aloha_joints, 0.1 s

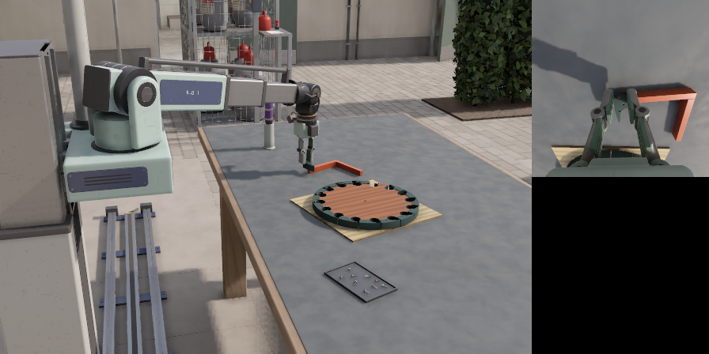R joints -38 79 148 148 0 -78 -73, 637 449 49, 0 0 -100, 94 35 0, 20. Torso joints 695. Base. Camera 83 -1375 728, 21 91 -37, 97 -22 -1
[-0.658, 1.372, 0.148, 0.148, 0.000, -1.370, -1.270, 0.21, 0.695, 0.000, 0.000, 0.000]

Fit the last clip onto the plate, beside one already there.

[-0.629, 1.411, 0.143, 0.143, -0.001, -1.414, -1.059, 0.18, 0.695, 0.000, 0.000, 0.000]
